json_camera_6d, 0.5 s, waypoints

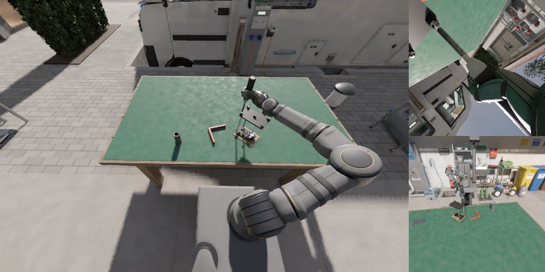R 240 -259 735, 30 -71 64, -95 -15 29, 0, tips 30 51 88, 16 29 62, 4 28 61. Base. Head 1 55. Camera 798, 0 -57 -82
{"arm": {"position": [0.240, -0.259, 0.735], "rotation": [0.109, 0.694, 0.712, -0.947, -0.145, 0.286], "gripper": 0.000, "thumb": [0.030, 0.051, 0.088], "index": [0.016, 0.029, 0.062], "middle": [0.004, 0.028, 0.061]}, "base": [0.000, 0.000, 0.000], "head": [0.019, 0.958]}

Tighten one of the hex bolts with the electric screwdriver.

{"arm": {"position": [0.240, -0.257, 0.738], "rotation": [0.107, 0.697, 0.709, -0.947, -0.145, 0.286], "gripper": 0.000, "thumb": [0.028, 0.062, 0.081], "index": [0.017, 0.039, 0.045], "middle": [0.004, 0.037, 0.044]}, "base": [0.000, 0.000, 0.000], "head": [0.018, 0.959]}
